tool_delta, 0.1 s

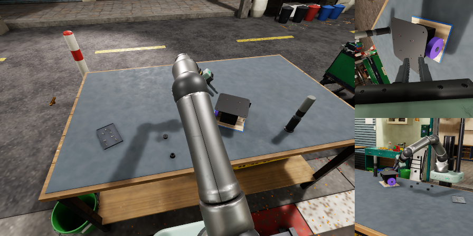R 188 521 693, 72 68 -11, -68 73 11, 18. Base. Camera 694, 0 71 70, 100 0 0

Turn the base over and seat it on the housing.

R500495495494500500500 B500500500
